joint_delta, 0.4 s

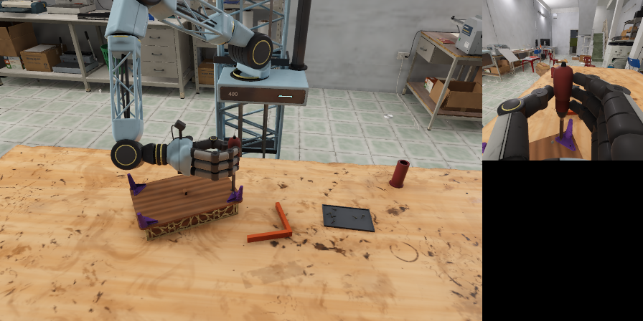R joints 47 58 27 102 43 89 -56, 601 -21 212, -17 98 -4, 98 17 -3, 29, tips 0 -27 175, 30 25 177, 0 26 177, -30 24 178. Torso joints 482. Camera 1359 60 702, -83 -6 -56, -8 100 2

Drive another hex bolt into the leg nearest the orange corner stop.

R499502500502500497497485t500520492i500488496m500490497r500490496
